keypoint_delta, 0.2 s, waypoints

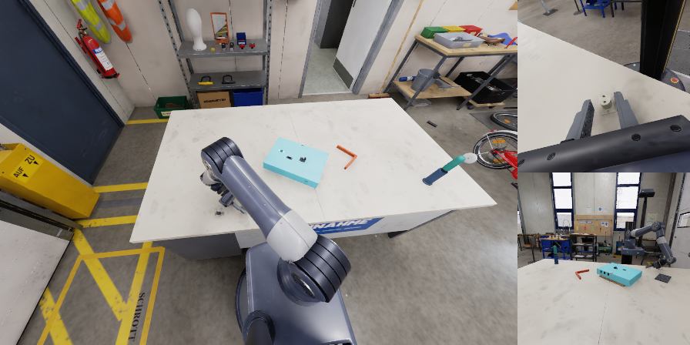R -63 774 353, 73 52 -44, -51 0 -86, 34. Base. Head -6 54. Camera 801, 0 81 59, 100 0 0

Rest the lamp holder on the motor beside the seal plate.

R502502499500501499500501499 B500500500
